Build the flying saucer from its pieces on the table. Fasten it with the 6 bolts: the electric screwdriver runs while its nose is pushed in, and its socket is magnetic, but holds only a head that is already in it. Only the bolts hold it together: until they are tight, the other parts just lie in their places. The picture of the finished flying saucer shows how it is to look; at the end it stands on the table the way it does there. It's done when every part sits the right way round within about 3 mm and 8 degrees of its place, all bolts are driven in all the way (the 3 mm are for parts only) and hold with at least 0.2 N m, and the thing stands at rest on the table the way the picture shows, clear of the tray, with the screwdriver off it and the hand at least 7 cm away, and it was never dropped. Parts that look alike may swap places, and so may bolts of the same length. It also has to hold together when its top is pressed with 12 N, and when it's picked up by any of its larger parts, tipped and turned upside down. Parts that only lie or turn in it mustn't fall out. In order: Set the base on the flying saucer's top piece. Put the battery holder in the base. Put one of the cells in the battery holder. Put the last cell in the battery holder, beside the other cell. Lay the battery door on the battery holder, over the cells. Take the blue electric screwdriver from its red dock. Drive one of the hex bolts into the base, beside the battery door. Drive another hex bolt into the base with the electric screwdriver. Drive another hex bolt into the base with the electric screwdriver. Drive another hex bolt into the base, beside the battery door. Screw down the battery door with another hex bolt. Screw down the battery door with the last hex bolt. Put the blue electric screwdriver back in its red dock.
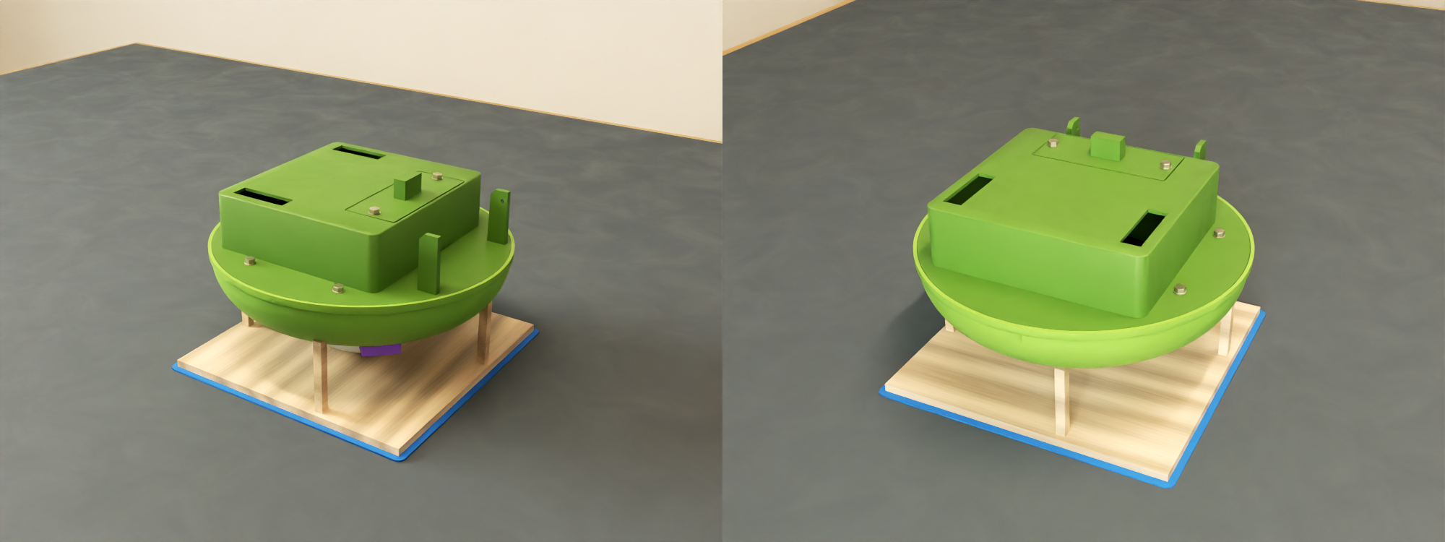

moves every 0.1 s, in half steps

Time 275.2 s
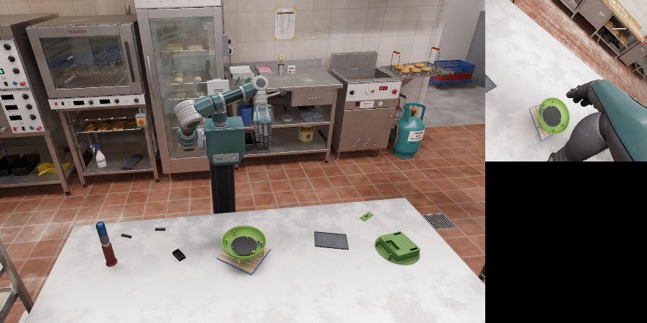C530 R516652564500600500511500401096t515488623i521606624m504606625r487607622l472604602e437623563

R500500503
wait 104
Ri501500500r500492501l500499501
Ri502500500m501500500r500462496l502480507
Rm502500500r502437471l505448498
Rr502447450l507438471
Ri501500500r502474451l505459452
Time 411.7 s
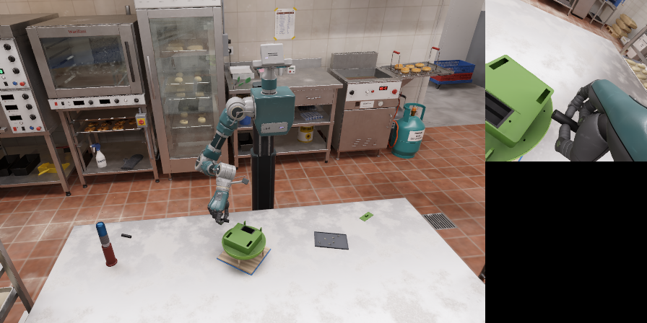C530 R472734522509599487457492410002t518534606i518559607m507545563r490543556l478541551e442718622

R602496470495516497500
R598498471496516495500
R586498473496516495500
R566504479495512497500
R538516489496508498500
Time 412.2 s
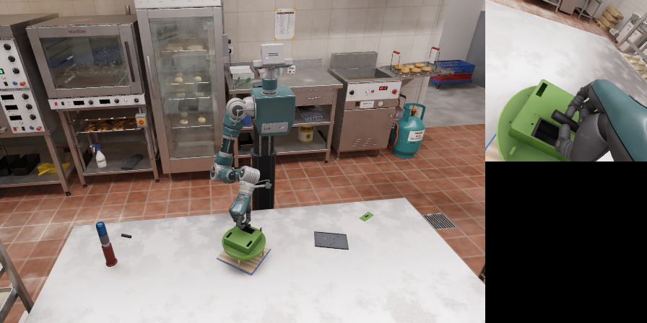C530 R493734515510598482446490417002t518534606i518559607m507545563r490543556l478541551e463724610

R516522497
hold
hold
R503498503
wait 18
R503502503
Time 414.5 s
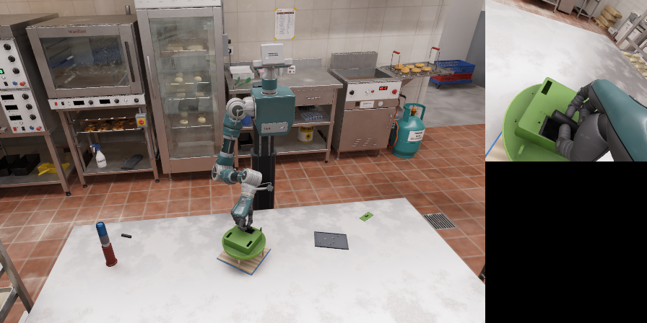C530 R494736514510598482445490417002t518534606i518559607m507545563r490543556l478541551e465724611

R503504503499500498500
R503506503
R503506503
R504508502
R504510502
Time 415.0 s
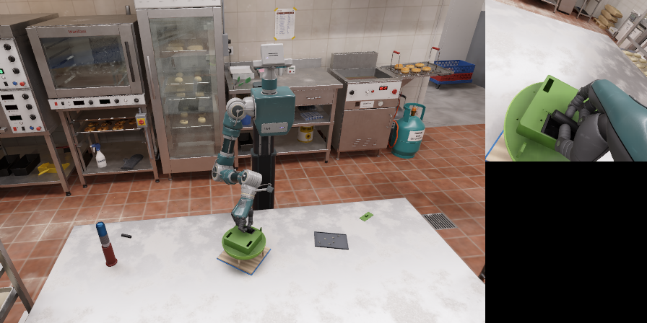C530 R494738515511598481445490417002t518534606i518559607m507545563r490543556l478541551e465725612

R501510502
R500508503
R498504504
R498502504
R498500504
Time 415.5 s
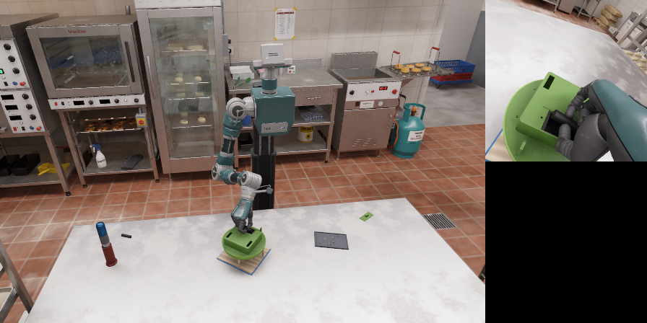C530 R494740515511598481445490417002t518534606i518559607m507545563r490543556l478541551e464725613

hold
R501498504
Rt500503499i501497498
Rt500501500i500499500
Rt500499500i500501500
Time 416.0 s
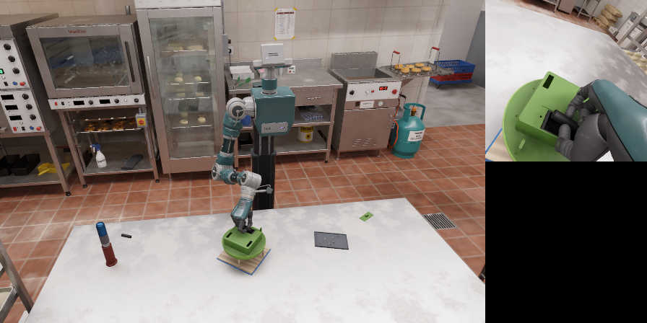C530 R494740515511598481445490417003t518534606i518559607m507545563r490543556l478541551e464725614

Rt500499500i500501500
R501500502t500498500i500502499
Ri500501500
Rt500497500i499502500
Rt500496501i499502500
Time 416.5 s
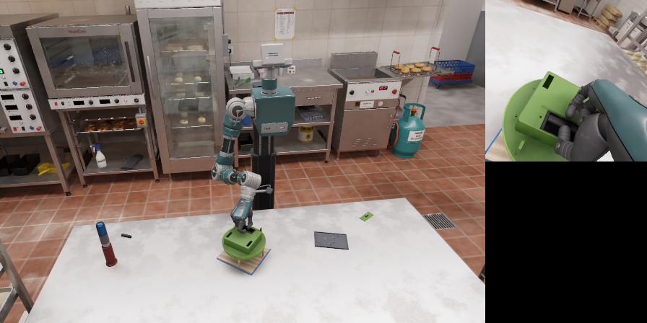C530 R494740515511598481445490417006t518532606i518562607m507545563r490543556l478541551e464725614

Rt500496501
Rt500496501i500501500
hold
R503496503
R501492502
R497484505
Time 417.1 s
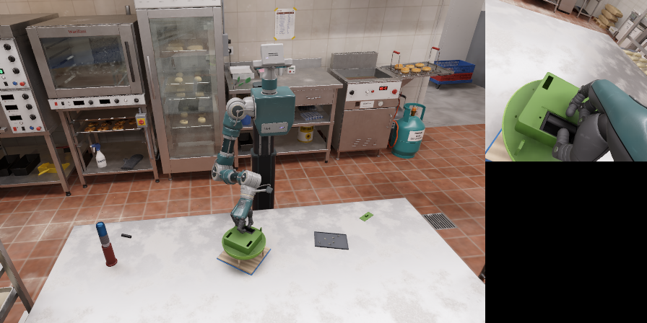C530 R494739515511598481445490417011t518528607i518563607m507545563r490543556l479542551e464725613

R490478510t500501500i500501500m500499505r500498504l500499503
R481478515m500498507r500497506l500499504
R477480516m500499508r500499505l500499505
R476486518m500500506r500499506l500499505
R480494517m500500504l500499504e476494512
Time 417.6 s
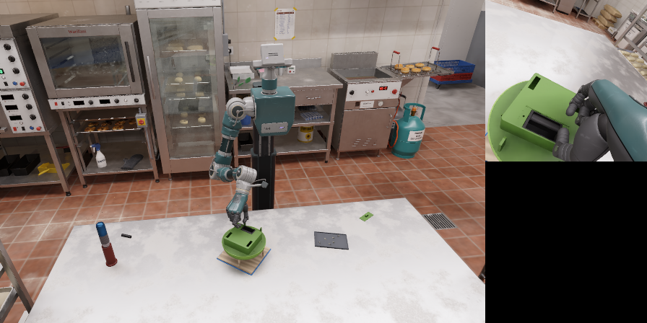C530 R489735518511598481445490417010t518529607i518564607m507543571r490541562l479540557e461724615

R486496511m500500503
R492498506
Rr500500501
hold
R501498502
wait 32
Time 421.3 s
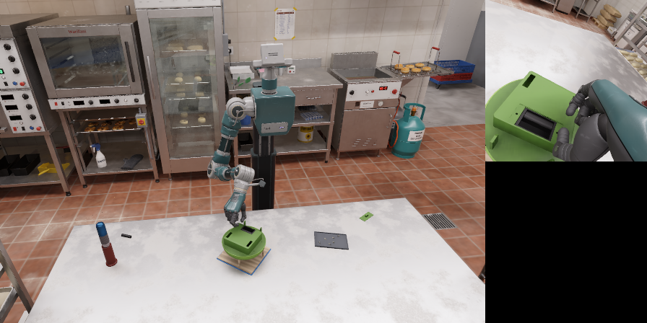C530 R487734520511598481445490417010t518529607i518564607m507543574r490540566l479539559e458724616

R501492502
R501484502
R501480502
R503482503
hold
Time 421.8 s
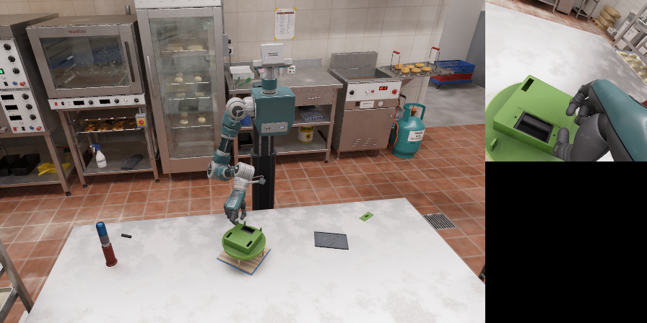C530 R487731520511598481445490417010t518529607i518564607m507543574r490540566l479539559e458723615

R501496502
hold
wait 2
B500496500
B500485500
B500472500
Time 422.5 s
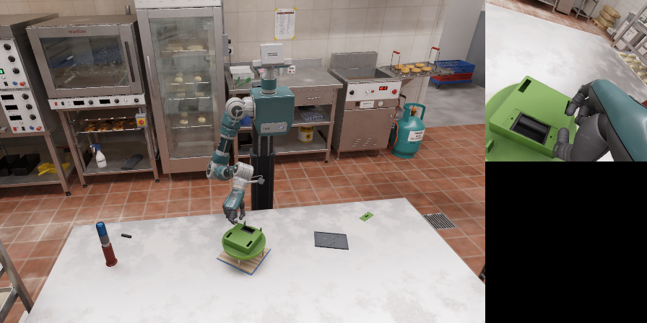C530 R484731519510598481445490417010t518529607i518564607m507543574r490540566l479539559e456723614

B501462500
B501457500
B501458500
B500464500
B500476500
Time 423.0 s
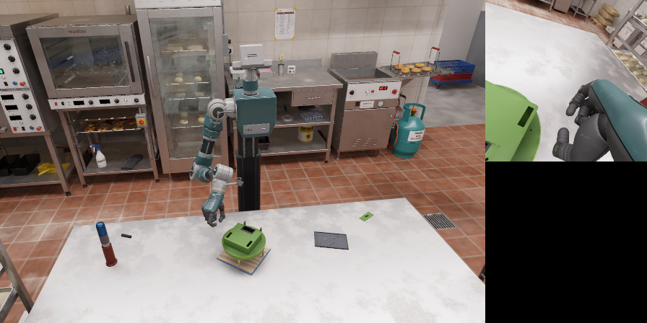C530 R462731516511598481445490417010t518529607i518564607m507543574r490540566l479539559e436723612

B500489500
hold
hold
hold
hold
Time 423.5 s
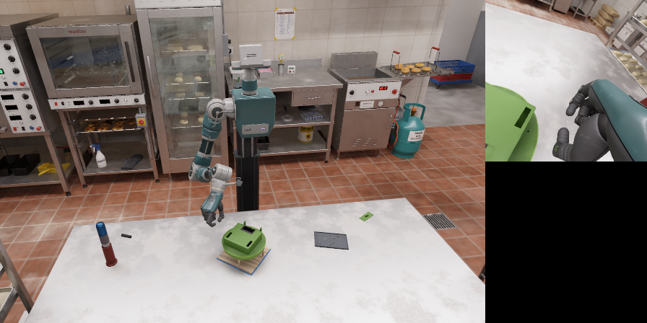C530 R462731516511598481445490417010t518529607i518564607m507543574r490540566l479539559e434723611

R497500503
hold
hold
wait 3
R500498503
R484500506501498502500
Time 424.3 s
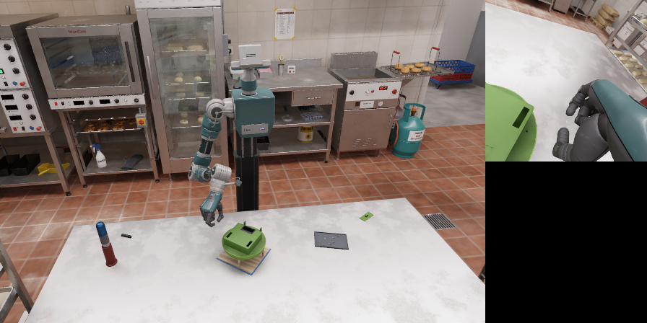C530 R462731516511598481445490417010t518529607i518564607m507543574r490540566l479539559e433723612

R464500509503496503500t499498500i499503501
R435500515503492503500t499496500i499504501
R413498520504492502500i499504500
R398500524505492503500t500498500
R397500526504492505500
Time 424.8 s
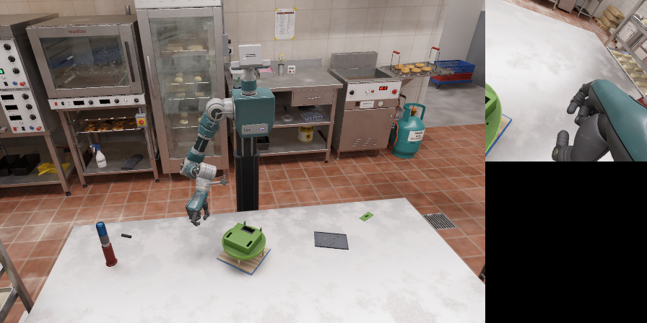C530 R443731520509598485450492414015t517525607i517569608m507543574r490540566l479539559e420719619

R395502527504492505500e427462553
R394504525503494503500
R395506524503494503500
R398506524503494503500
R398506524504494505500
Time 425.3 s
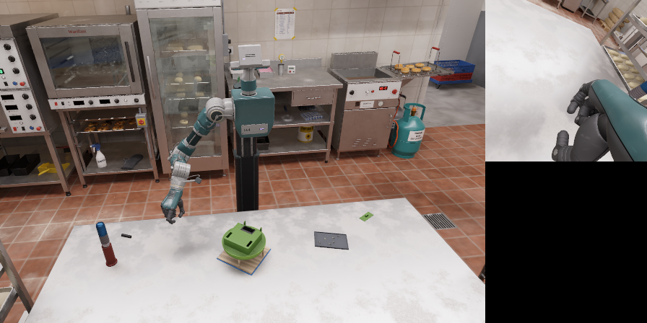C530 R416733526507599489456493411016t517525607i517569608m507543574r490540566l479539559e405710632

R397508523504494505500
R397510523503494503500
R398512524503494503500
R399514526503494503500
R397514526504494505500
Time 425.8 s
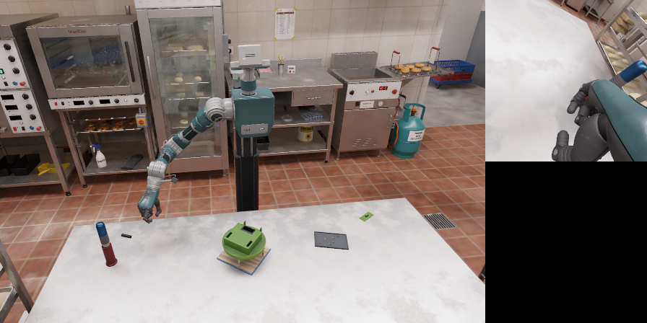C530 R391735532505600492461495408016t517525607i517569608m507543574r490540566l479539559e397701641

R397516526504494505500
R397518523504494505500
R398524522504494502500
R397526520503494503500
R398532522504494505500
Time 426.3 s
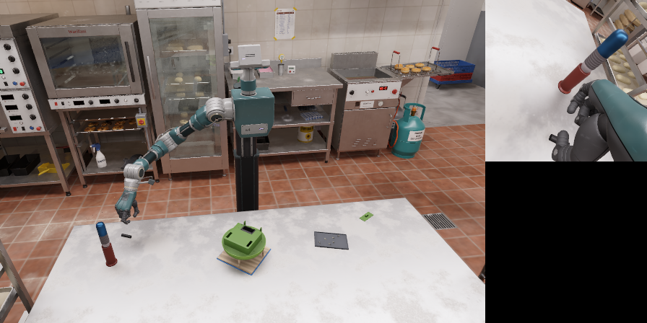C530 R361742538503600496467497406016t517525607i517569608m507543574r490540566l479539559e391693642

R401534525504492505500
R411546521504492505500
R424556518504494505500
R448552512504494505500
R469538510
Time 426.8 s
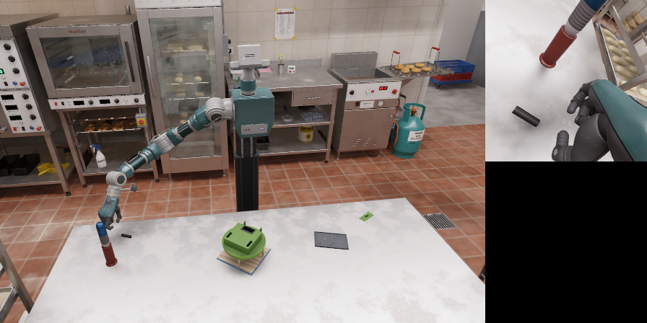C530 R339754543501600500473500404016t517525607i517569608m507543574r490540566l479539559e389691634

R487520506
R498506504
hold
hold
hold
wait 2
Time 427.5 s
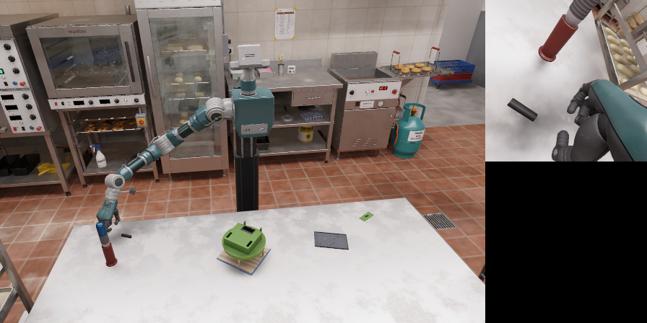C530 R337757543500600500474500404016t517525607i517569608m507543574r490540566l479539559e389692632

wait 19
R506500501
R519508498
R536518494500502500500
R554526490
R561530486500504500500
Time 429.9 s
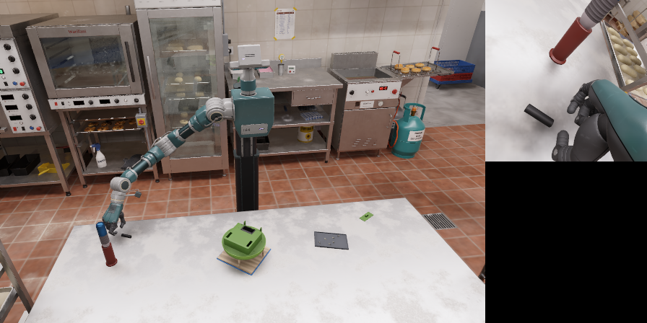C530 R343760542500600500473500404016t517525607i517569608m507543574r490540566l479539559e391694633

R552532488500504500500
R534528490
R516526497
R506522501
R504512502
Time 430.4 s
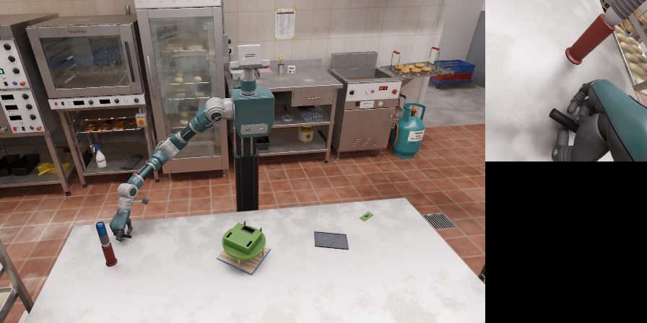C530 R350769540500600500471500404016t517525607i517569607m507543574r490540566l479539559e394699633

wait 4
R501500502
hold
R501502502
Rt500502500i500499501
R503504503t500505500i500496501
Rt501507500i501494501
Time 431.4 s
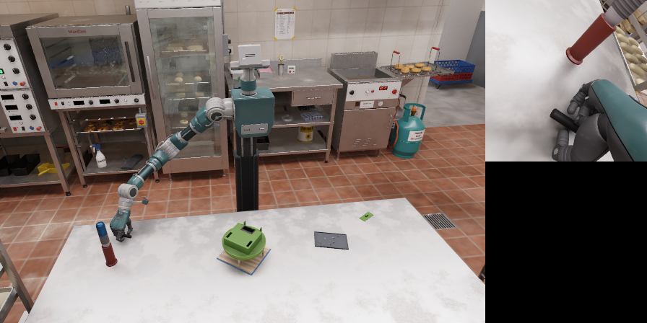C530 R350769539500600500471500404013t517527606i517567607m507543574r490540566l479539559e394699633

R503502503t500510500i501490501
Rt500500499i500499499
Rt500501498i500498498m500500497r500500497l500500498
Rt501501498i501498498
R503502503m500500497r500500497l501500497
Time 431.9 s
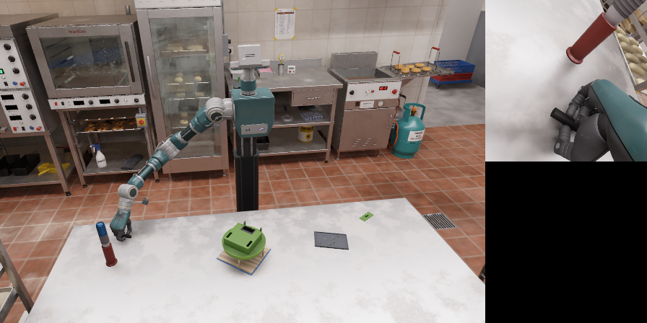C530 R350769539500600500471500404004t518533605i518561606m507544572r490540564l479539558e395699633

Rt500503500i500497500m500500497r500500497
Ri500497500m500500497r500500497l501501498
Rm500500497r500500497l500500498
Rt500503499m500500497r500500497l500500498
Ri500497500m500500497l500500498
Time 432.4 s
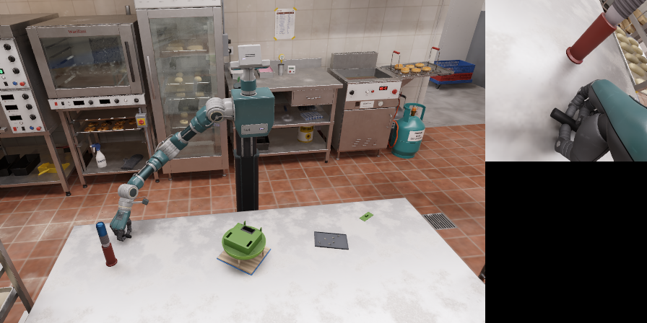C530 R350769540500600500471500404002t518534605i518559606m507544567r490540560l479540554e395699633

Rt500503499m500500497r500501497l500501498
Rm500500497l500501498
Rt500504499i500497499m500501498
Rm500501498r500501499l500501499
Ri501496499
Rr500502499
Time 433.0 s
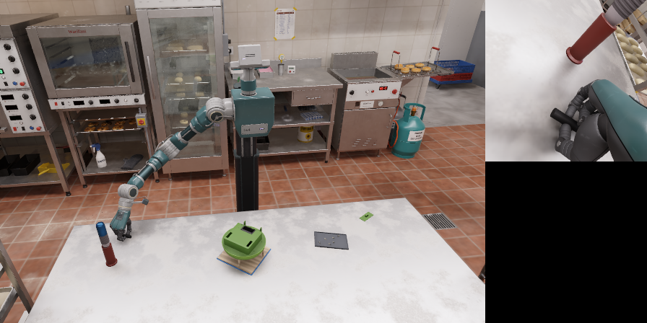C530 R350769539500600500471500404002t517535606i519559607m507545563r490542556l479542551e395699633

hold
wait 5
R504498502
R504486502
R501468502t501504498
R500444500
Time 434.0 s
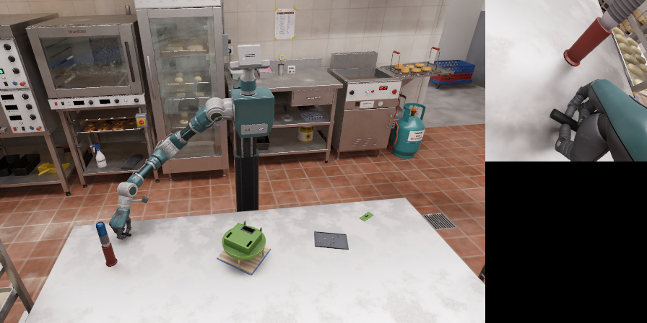C530 R350766540500600500471500404002t517535606i519559607m507545563r490543556l479542551e394698634

R502436499
R502444499
R503460500
hold
R501492502
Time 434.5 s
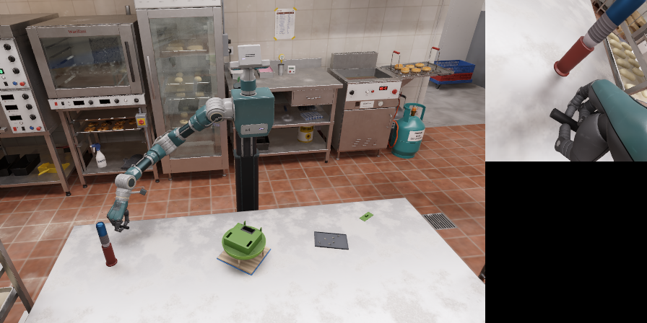C530 R350755539500600500471500404002t518535606i519559607m507545563r490543556l479542551e391694637

hold
hold
hold
B494505500
B484515499
B472525499
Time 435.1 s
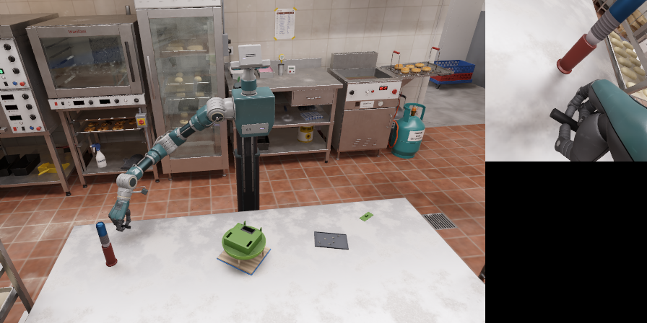C530 R353756543500600501471501404002t518535606i519559607m507545563r490543556l479542551e393694639

B466530499
B468527499
B479518499
hold
hold
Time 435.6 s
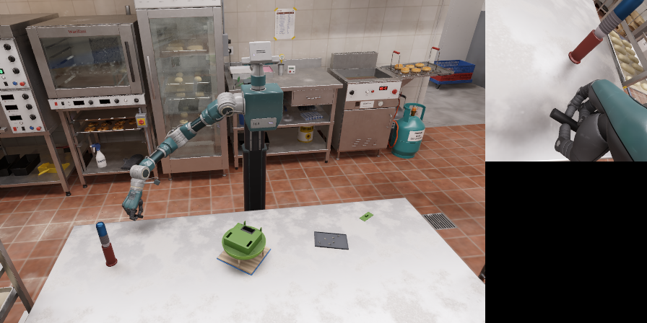C530 R362754558500600500471500404002t518535606i519559607m507545563r490543556l479542551e402694654

hold
hold
R508492506
hold
hold
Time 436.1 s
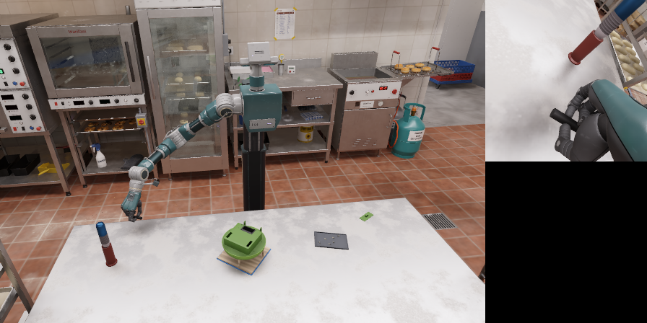C530 R361755556500600500471500404002t518535606i519559607m507545563r490543556l479542551e402694653

Rt501503499
hold
hold
hold
R506494501
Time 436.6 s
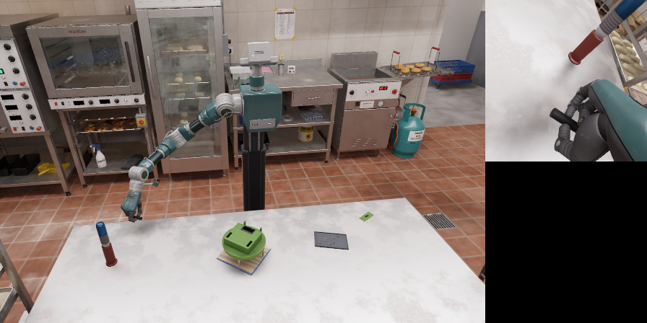C530 R361755556500600500471500404002t518534606i519559607m507545563r490543556l479542551e402694653

R517482499501502502500
R535468495501504502500
R557458487501504502500
R574454480504506502500
R588456474504506502500
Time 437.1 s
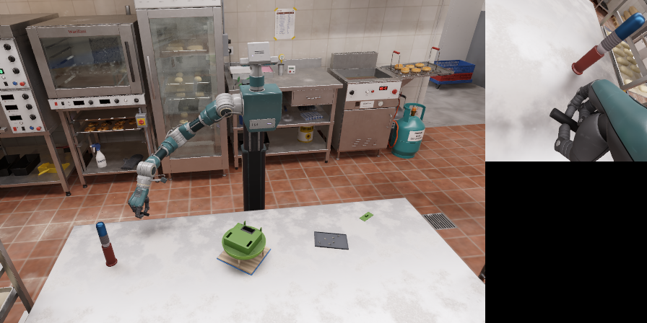C530 R374746553498600502467501406002t518534606i519559607m507545563r490543556l479542551e402694655

R594464472504506502500
R598472471504506502500
R599476473504506502500
R601478474504504502500
R602480476503504500500
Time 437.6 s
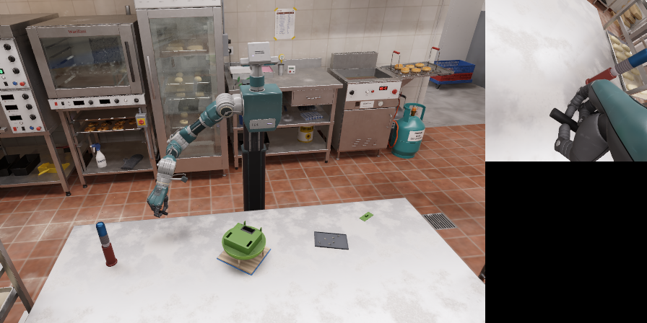C530 R399739545496600505462504407002t518534606i519559607m507545563r490543556l479542551e404697649

R603482474503504500500
R602484473504506502500
R602488473
R602490473501504502500
R603490474503504500500
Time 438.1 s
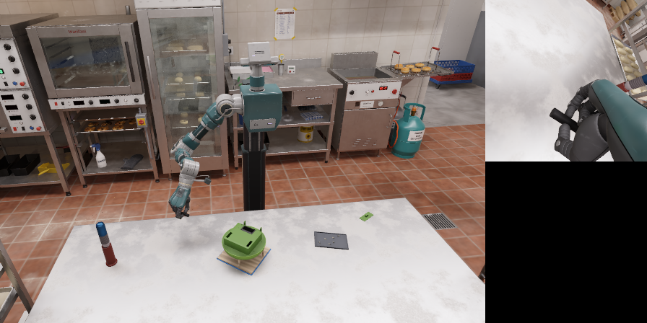C530 R425736538495600508458505409002t518534606i519559607m507545563r490543556l479542551e410704636

R605488473504506502500
R604488472504506502500
R604490472
R603492474501504502500
R605494476503506503500
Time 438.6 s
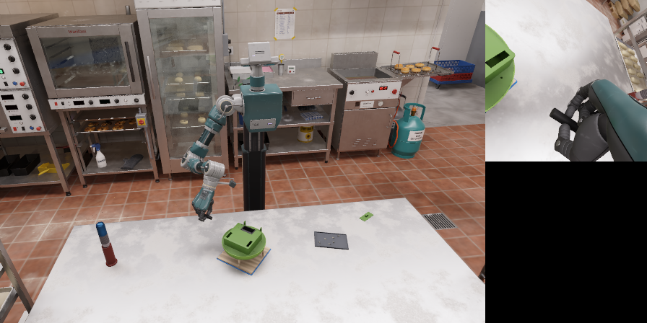C530 R452734531494599511454507412002t518534606i519559607m507545563r490543556l479542551e425711618

R603492474504506502500
R604492472504504502500
R603494474504506502500
R605496476503506503500t500504499i500496498
R605498476501506502500
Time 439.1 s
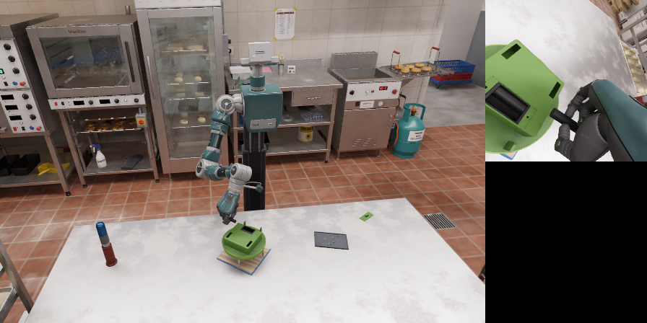C530 R479732523493599514449509414002t518534606i518559607m507545563r490543556l479542551e446713602

R601500474501506502500e579488451
R587502477504506502500
R566504482503506503500t500504498
R539514491
R517520499500502500500
